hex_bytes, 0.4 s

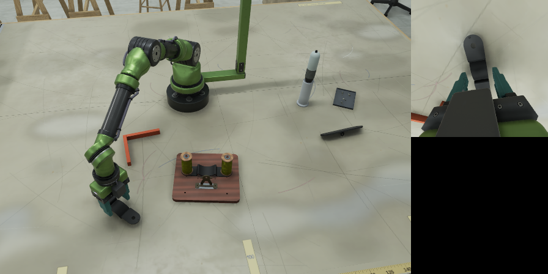R -263 858 562, 0 100 0, -60 0 -80, 58. Camera 1652, 0 72 70, 100 0 0

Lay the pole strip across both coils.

80080081A80080080061B
